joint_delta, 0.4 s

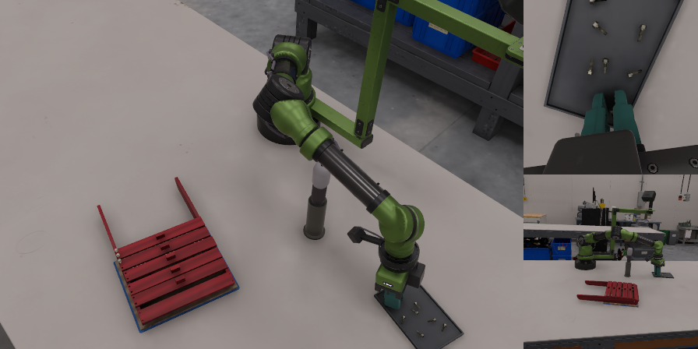R joints -36 69 61 69 -79 77 -36, 215 521 17, -4 13 -99, 95 31 0, 11. Camera 744 731 910, -45 -51 -73, -75 67 0

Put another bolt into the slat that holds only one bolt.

R500500500500500500500489
